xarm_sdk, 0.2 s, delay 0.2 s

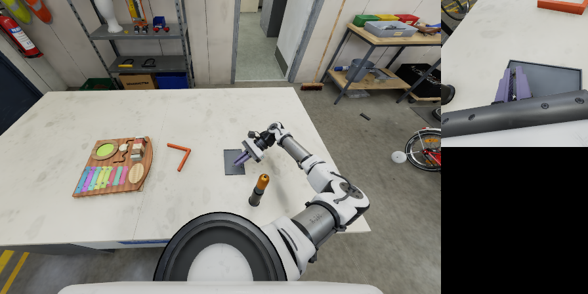R 652 -76 49, -37 75 -54, 90 44 -1, 8. Base. Head 0 52. Camera 245 0 685, 62 0 -79, 0 -100 0
arm.set_servo_cartesian([651.5, -76.0, 48.8, -179.3, -57.2, 115.5])
arm.set_gripper_position(58)
base.move(0.0, 0.0, 0.0)
head.move(0.0, 52.0)

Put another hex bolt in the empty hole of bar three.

arm.set_servo_cartesian([634.0, -5.2, 90.3, -174.2, -48.3, 119.9])
arm.set_gripper_position(55)
base.move(0.1, 0.2, 0.0)
head.move(-0.1, 52.0)
